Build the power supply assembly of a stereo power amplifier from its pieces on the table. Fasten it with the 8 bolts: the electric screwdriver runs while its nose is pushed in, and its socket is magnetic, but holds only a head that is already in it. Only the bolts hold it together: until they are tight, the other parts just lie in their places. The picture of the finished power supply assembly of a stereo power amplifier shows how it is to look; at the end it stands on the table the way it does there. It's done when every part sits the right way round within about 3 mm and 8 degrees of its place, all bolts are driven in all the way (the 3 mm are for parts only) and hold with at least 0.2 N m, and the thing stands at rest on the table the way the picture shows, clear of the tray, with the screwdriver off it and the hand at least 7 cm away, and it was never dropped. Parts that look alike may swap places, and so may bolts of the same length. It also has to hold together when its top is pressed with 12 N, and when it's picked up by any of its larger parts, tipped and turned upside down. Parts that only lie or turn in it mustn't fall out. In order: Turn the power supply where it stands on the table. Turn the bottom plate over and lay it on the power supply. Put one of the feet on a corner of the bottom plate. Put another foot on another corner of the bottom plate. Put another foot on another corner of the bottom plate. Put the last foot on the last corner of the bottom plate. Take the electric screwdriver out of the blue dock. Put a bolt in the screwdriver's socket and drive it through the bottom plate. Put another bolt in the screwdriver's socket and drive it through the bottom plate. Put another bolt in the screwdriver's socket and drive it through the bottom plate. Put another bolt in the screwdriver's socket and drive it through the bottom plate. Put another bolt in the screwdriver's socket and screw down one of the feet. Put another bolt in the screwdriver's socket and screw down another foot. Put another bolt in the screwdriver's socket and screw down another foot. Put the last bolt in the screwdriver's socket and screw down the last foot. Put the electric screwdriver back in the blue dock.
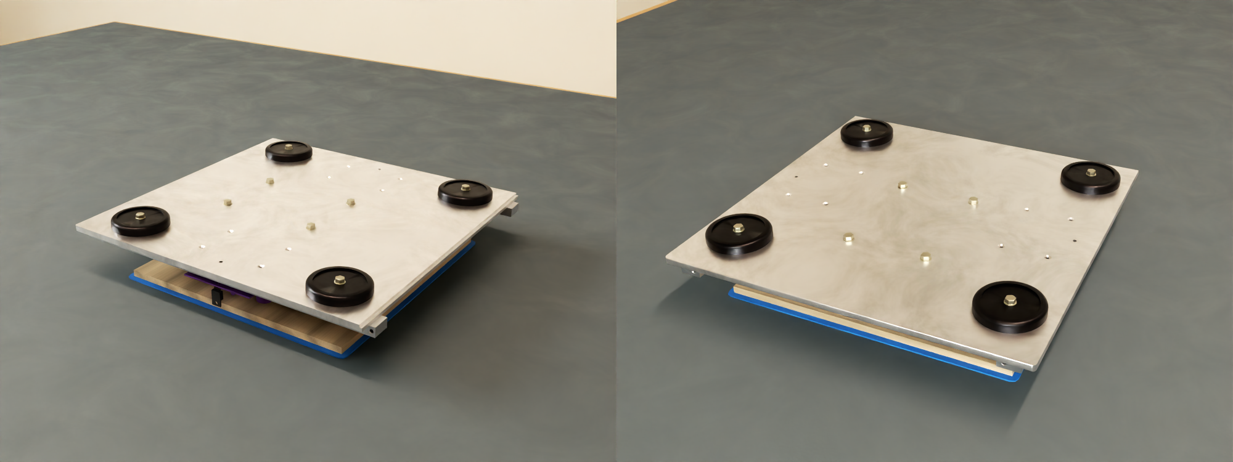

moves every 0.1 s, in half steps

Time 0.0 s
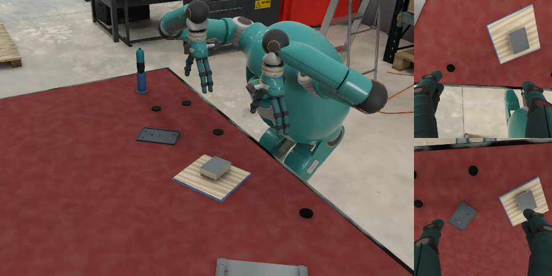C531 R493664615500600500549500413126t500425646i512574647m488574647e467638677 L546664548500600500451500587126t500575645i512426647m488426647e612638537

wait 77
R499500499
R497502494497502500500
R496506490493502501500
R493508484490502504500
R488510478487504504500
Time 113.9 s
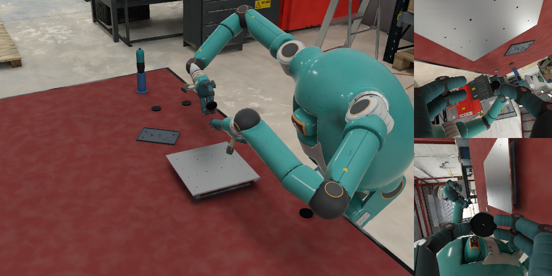C531 R506691621529520406498598520032t500474630i512524630m488523630e538640716 L519687571484557580406466505049t500535632i512469631m488468631e573674468

R488492476447500487500e451550477 L469500587542480477500t500495501i500505499m500505498
R489496477448502488500 L467500591540482476500t500490499i500509497m500509497
R492498480458502490500 L467502591540486476500t500500498i500499500m500499500
R495502486471500492500 L469506587538488476500
R496498493482500495500 L472504578532490478500e468550554
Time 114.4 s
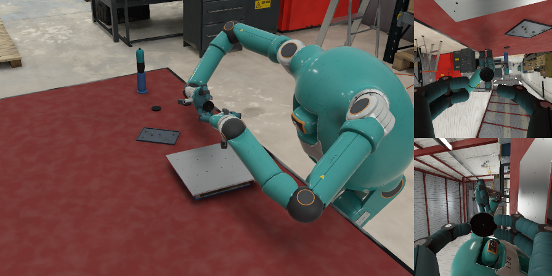C531 R504688615528477407507597478032t500474630i512524630m488523630e528654710 L509686596481528594402492482042t500530630i512471630m488471630e564690483

Re492506494 L479504563522494485500
L486504549513496493500
L489504538
L491506528
L494504520
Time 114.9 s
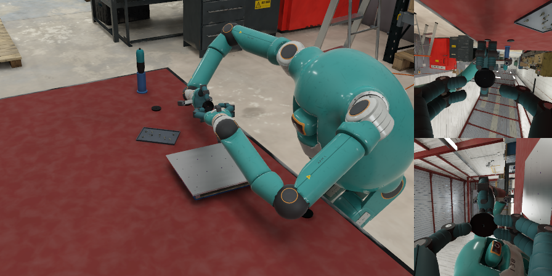C531 R503688615528474408508597475032t500474630i512524630m488523630e527655709 L506687608480519596402502479047t500533630i512469630m488468630e558695493

L497502511
hold
hold
hold
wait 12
L499500501
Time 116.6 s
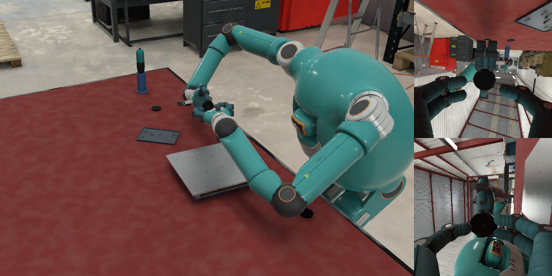C531 R503688615528474408508597475032t500474630i512524630m488523630e527655709 L505687610479519596402501479047t500533630i512469630m488468630e558695494

hold
hold
L497502506503502500500
L495506513504502499500
L494506520504502499500
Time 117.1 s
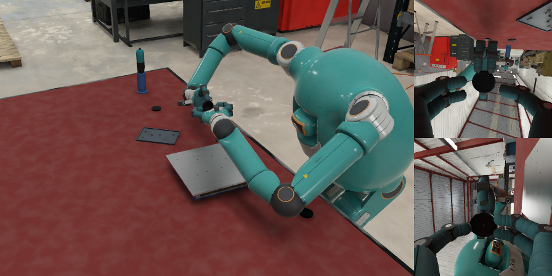C531 R503688615528474408508597476032t500474630i512524630m488523630e527655709 L504688612481517597402502480047t500533630i512469630m488468630e557697496

Rt500508495 L492504524504504502500
L494504520
Rm500495499 L495502513
L497500508
hold
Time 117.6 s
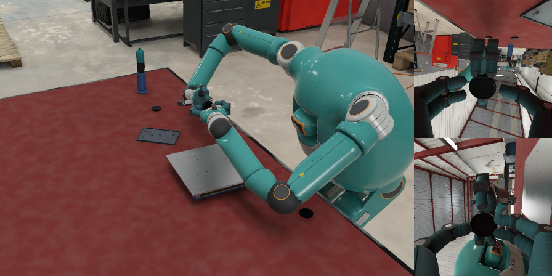C531 R503688615528474408508597475032t500475629i512524631m488523631e527655709 L503689616482515597402502482047t500533630i512469630m488468630e556698501

hold
Lt500499500i500502500m500502500
Lt500496500i500505500m500505500
hold
Lt500494500i500505500m500505500
Lt500495500i500505500m500505500
Li500505501
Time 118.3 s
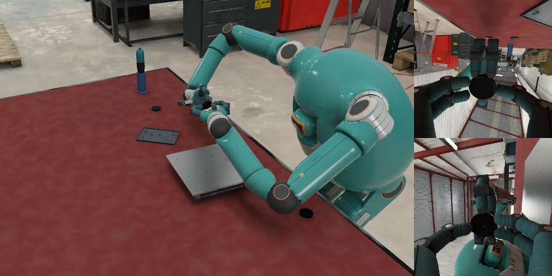C531 R503688615528474408508597475032t500475629i512524631m488523631e527655709 L503689616482515597402502482037t500528630i512474630m488474630e555698501

Lt500502499i500500501m500504500
Lt500501499i500501499m500500501
Lt500498498i500503498m500501499
Lt500495498i500505498m500503499
Lt500493498i500506498m500505498
hold
Lt500493498i500507498m500506498
hold
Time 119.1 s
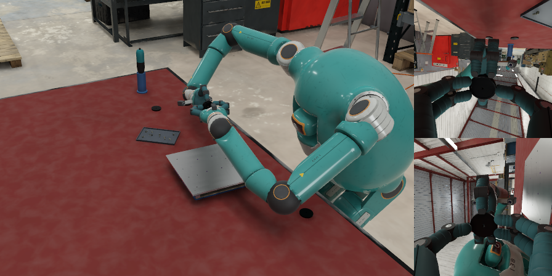C531 R503688615528474408508597476032t500475629i512524631m488524631e527655709 L503689616482515597402502482033t500526629i512476631m488476630e556698501

Lm500507498
hold
hold
hold
hold
hold
hold
Rt500507496
hold
hold
hold
Lm500507497
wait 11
Rt500507497 Lt500494498
Rm500495498
Rt500503498i500497499m500497499
Rt500499500i500501500m500500501
Rt500498500i500502500m500502500
Rt500497500i500503500m500503500
Rt500496500i500504500m500505500
Rt500494500i500507500m500508500
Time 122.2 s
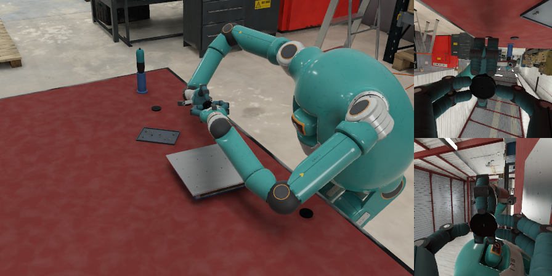C531 R503688615528474408509597475038t500472629i512527631m488526631e527655709 L503689616482516597402502482033t500526629i512476631m488476631e555698501

Rm500506500
Ri500503500
Rm500501500
Rt500500501
R498502504
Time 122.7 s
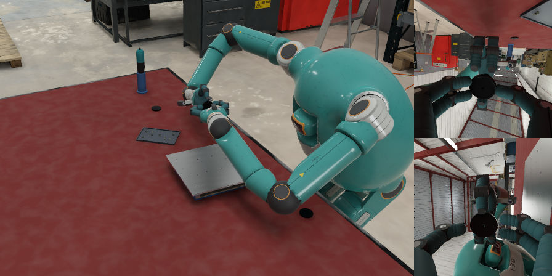C531 R503688615528474408508597475047t500467629i512532631m488532631e527655709 L503689616482515597402502482033t500526629i512476631m488477631e555698501

R495504513
R492508527
R489510541501500501500 L500500497
R485510555510500502500 L503500492497500503500
R481508567523500504500 L506500483491502505500
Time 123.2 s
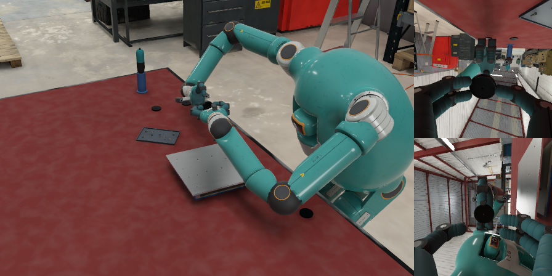C531 R500691626528480406507598481047t500467630i512532631m488532631e529653711 L503689615482517597402500482033t500526629i512476631m488477631e556698500

R478506576539500507500 L511498476478504515500
R475506581553498510500 L514498474465508524500
R476508585562500511500 L515500475455514531500
R476510588565502511500 L516504477448518532500i500507497
R477512590566502512500 L519506479445524532500
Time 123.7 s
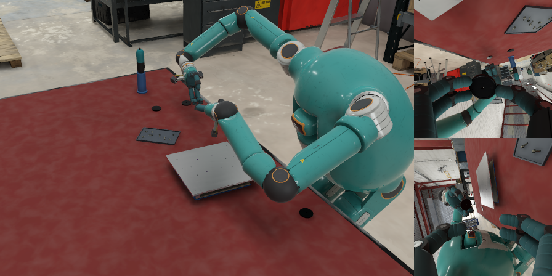C531 R494694649527533410498594534047t500467630i512532631m488532631e540639717 L507690608485548586404471499033t500526629i512476631m488477631e551682493

R479516586566502512500 L518508481447526531500
R479522586565504514500 L516514479448530529500
R477530587565504514500 L516518479448534526500
R480538584565506514500 L518522481448536524500
R482542583562506513500 L518526481448538521500
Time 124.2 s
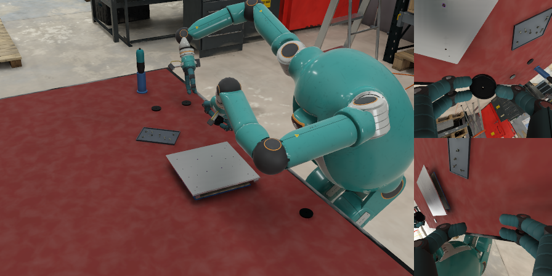C531 R489702671518579441492561579047t500467630i512532631m488532631e548632719 L512695602490579561420457541033t500526629i512476631m488477631e543663498

R479542580560506515500 L516528482449542515500
R476544580560508515500 L516532482450544511500
R479548574558508515500 L516536482450544508500
R482550563550506513500 L516540482450546505500
R486548546538504511500 L513540485458542501500
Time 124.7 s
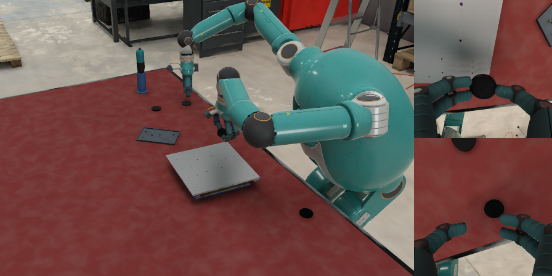C531 R483715693504599489494511599047t500467630i512532631m488532631e548631719 L517705596497598521451481585033t500526629i512476631m488477631e537652512

R491542528521502508500 L512542486465536500500i500507497
R498532513510500505500 L510538490475526499500
R501522504504500502500 L506534495486514500500
R503512500 L501526499494506500500
L500518503
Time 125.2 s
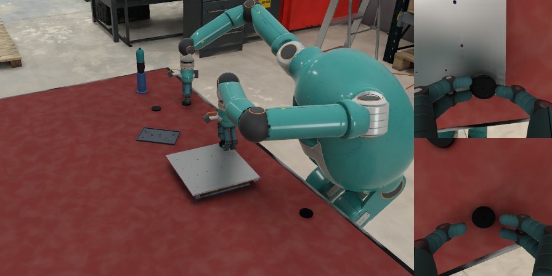C531 R482723697500600499495501600047t500467630i512532631m488532631e546633718 L519715593500600501471500596033t500526629i512476631m488477631e535653520

R500502500 L499510501
hold
R500500500 L500500500
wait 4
Lt500494499
hold
hold
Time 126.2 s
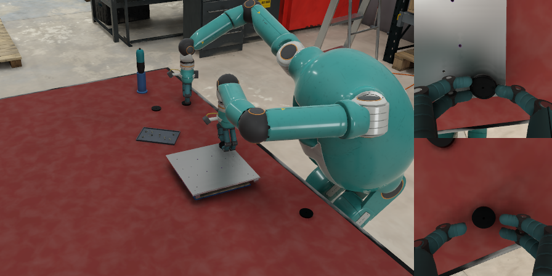C531 R482723697500600499495501600047t500467630i512532631m488532631e546633718 L519716594500600501471499596033t500526630i512476631m488477631e535653520

Lt500494498
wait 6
Lt500493497
hold
hold
hold
hold
L501502499
L501504499
L501506499
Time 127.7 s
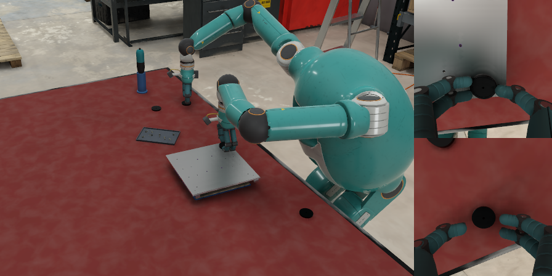C531 R482723697500600499495501600047t500467630i512532631m488532631e546633718 L519716593500600501471499596033t500526630i512476631m488477631e535654520

L501508499
L501508499
L500504500
L500502500
L500502500
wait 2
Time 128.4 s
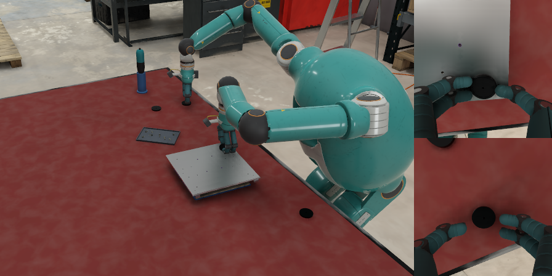C531 R482723697500600499495501600047t500467630i512532631m488532631e546633718 L519718593500600501471500596033t500526630i512476631m488477631e535655520

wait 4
Lt500496499i500504499m500503499
Lt500499500i500501500m500501500
Lt500501500i500499500m500499500
Lt500503500i500497500m500497500
Lt500504500i500496500m500496500
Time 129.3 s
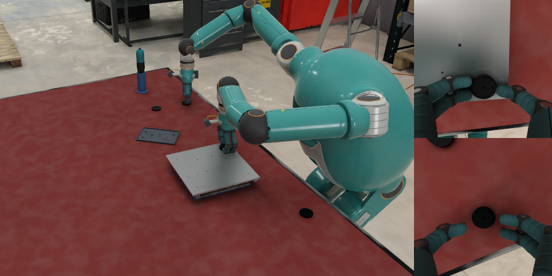C531 R482723697500600499495501600047t500467630i512532631m488532631e546633718 L519718593500600500471500596035t500528630i512476631m488476631e535655520

Lt500506500i500493500m500492500
Lt500504500m500494500
hold
hold
hold
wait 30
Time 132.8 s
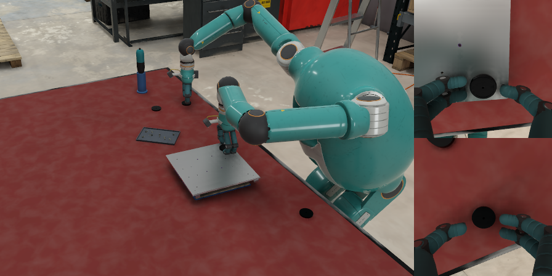C531 R482723697500600499495501600047t500467630i512532631m488532631e546633718 L519718593500600501471499596048t500533630i512469631m488469631e535655520

R499504501
R496514501
R494522500
R497522500
R500520500
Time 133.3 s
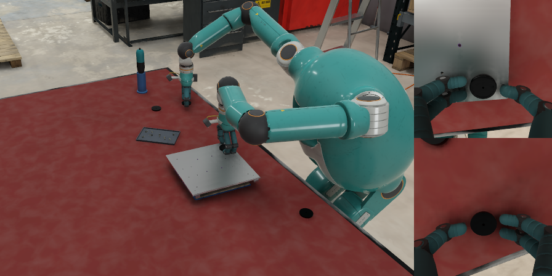C531 R481728697500600499495501600047t500467630i512532631m488532631e544635718 L519718593500600501471499596048t500533630i512469631m488469631e535655520

R500514500
R500508500t500504500i500496500m500495500
Ri500495500m500495500 L500500500
Ri500495500
R501502499t500505500i500495500m500495500
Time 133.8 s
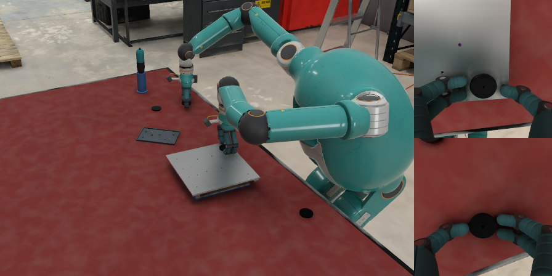C531 R481729698500600500495500600039t500471630i512527630m488527630e544636718 L519718593500600501471499596048t500533630i512469631m488469631e535655520

Ri500495500m500495500
Rt500504500i500495500m500495500
Rt500499499i500499500m500500501
Rt500502498i500498499m500498499
Rt500505497i500496498m500496498
Rt500507497i500495498
Rt500507498i500495499m500495499
hold
Ri500495499
hold
R500502500
hold
hold
hold
hold
Rm500495498
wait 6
R500500500 L500498500
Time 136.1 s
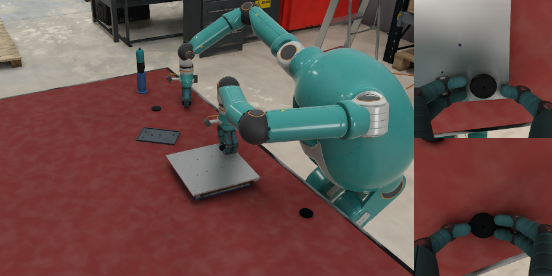C531 R481729698500600499495501600033t500474629i512524630m488524630e544635718 L519718593500600501471499596048t500533630i512469631m488469631e535655520

R499492499 L499490501500498500500
R502480493496498498500 L497478503506494500500
R505462482487498495500t500506498i500494498 L494460508515484502500
R510448469476498492500t500507498i500493498m500493498 L491448511528470501500
R516440452464496490500 L485440516541456500500
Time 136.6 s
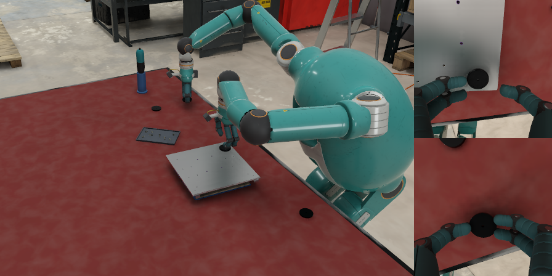C531 R482721693503599490494511599032t500474630i512523630m488523630e546633718 L518710595498599512459488590048t500533630i512469631m488469631e536653515

R518438440454494488500t500508497 L484440521550448497500
R517440433450492487500m500495498 L485444522555446492500
R518444431445492485500i500495498 L484452523558446486500
R518446431445494485500 L481458523559450481500
R518452431444494487500 L479464525560454477500
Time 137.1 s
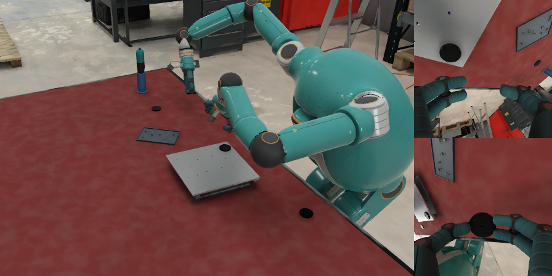C531 R487704674516583446492556583031t500473631i512522630m488522630e547632718 L513695603490581557420459544048t500533630i512469631m488469631e542662499

R519458430444494487500 L479470528562456472500
R520464427445496488500 L481476529563460468500
R520466427444496490500t500509496 L481482526562466464500
R522470427444496490500 L481486526561472463500
R522476427444496490500 L479492528559476464500
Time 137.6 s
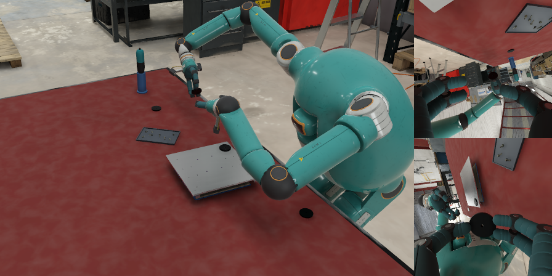C531 R492694656525547415496588547031t500474631i512522630m488522630e544636718 L508687610484546587403476495048t500533630i512469631m488469631e550683495

R521482429444498490500m500495499 L481498529551482469500
R521488429444500490500 L485504531535490479500
R520490427444500490500i500495499 L489506532519496488500e502528528
R518494428448500491500e458552482 L489506532509498495500
R516500438455500493500 L492506529e489502524
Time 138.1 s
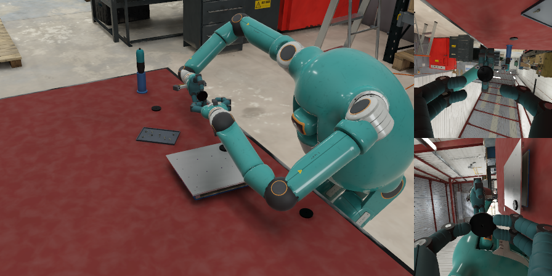C531 R498688635529495404504600496031t500474631i512522630m488522630e535648715 L503687618480519596402502479048t500533630i512469631m488469631e554696503

R513502458468500495500 L495506521
R509502475482500495500t500508495 L497506511
R503496489 L498496504
R502500496499500499500
hold
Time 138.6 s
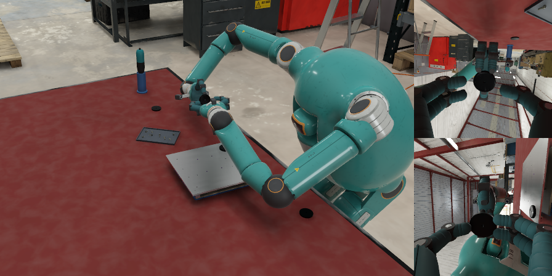C531 R500688627528474408508597475031t500474630i512522630m488523630e531655713 L502688622480518596402502479048t500533630i512469631m488469631e552696505

R500500500500500500500
hold
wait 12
L497500508
L492502515503500500500
L491504519504502502500
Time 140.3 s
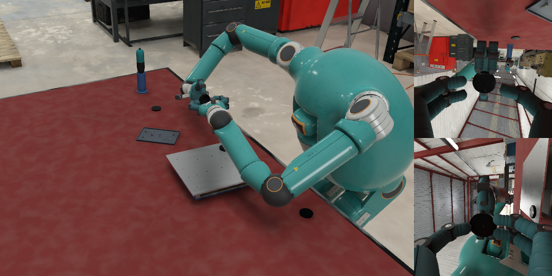C531 R500688627528474408508597475031t500474630i512522630m488523630e531655713 L501688624480517596402502479048t500533630i512469631m488469631e551697507

L492504521
L494502520
L495500513
L497500506
hold
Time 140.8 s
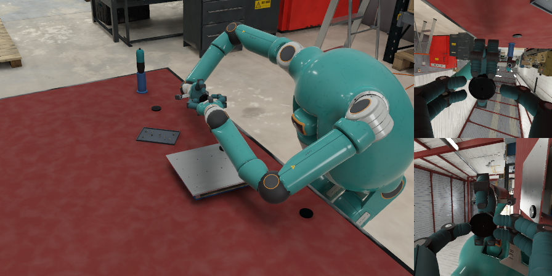C531 R500688627528474408508597475031t500474630i512522630m488523630e531655713 L500688628481516597402502480048t500533630i512469631m488469631e550697511

hold
Lt500497500i500504500m500503500
Lt500496500i500505500m500505500
Li500505500m500505500
Lt500495500i500505500m500505500
Lt500494500i500505500m500505500
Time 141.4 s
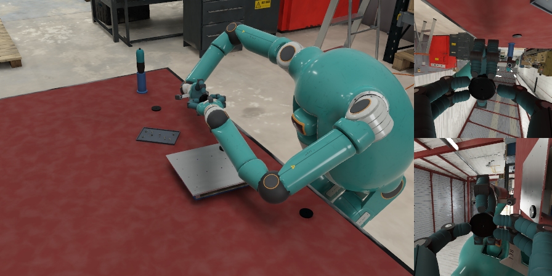C531 R500688627528474408508597475031t500474630i512522630m488523630e531655713 L500688628481516597402502480037t500528630i512474631m488474631e550697511

Li500505500m500505500
L500500500t500501500i500501500m500501500
Lt500499498i500502498m500502498
Lt500496497i500504498m500504498
Lt500493496i500506497m500506497
Lt500494497
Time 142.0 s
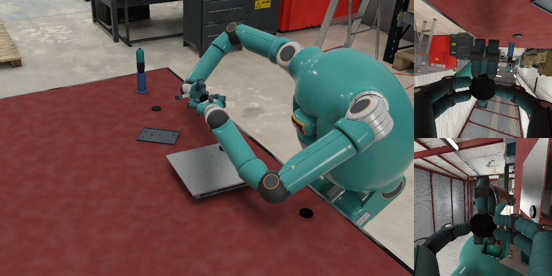C531 R500688627528474408508597475032t500474630i512523631m488523630e531655713 L500688628481516597402502480033t500526629i512476630m488476630e550697511

Rm500495499 Lt500493498i500507498m500507498
hold
Lt500494499
hold
hold
Lt500494498
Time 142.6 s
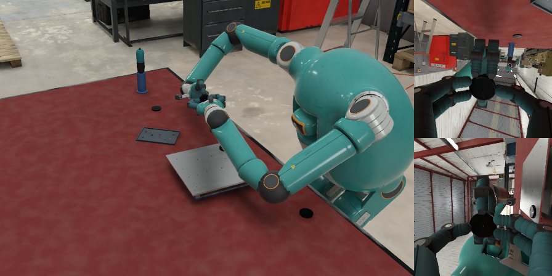C531 R500688627528474408508597475032t500474630i512523631m488523630e531655713 L500688628481516597402502480033t500526629i512476631m488476631e550697511

hold
Li500507497
Lm500507497
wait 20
Li500508497
Rt500504498i500497499m500498500
Rt500501500i500499500m500499500
Rt500498500i500502500m500501500
Rt500497500i500503500m500503500 Lt500495499
R500500500t500496500i500504500m500505500
Rt500493500i500508500m500508500
Rt500495500 Lt500494498
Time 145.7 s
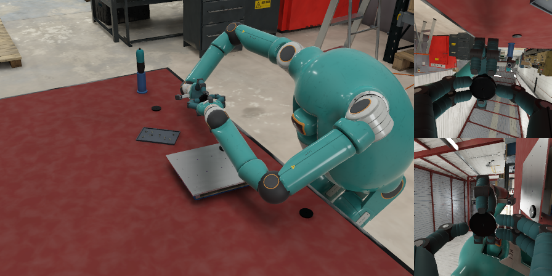C531 R500688627528474408508597475038t500470630i512526631m488526631e531655713 L499688628481516597402502480033t500526630i512476631m488476631e550697511

Rt500498500 Li500507497
R498502504
R497504511e497496497
R493508525
R489510538t500500499 L501500499
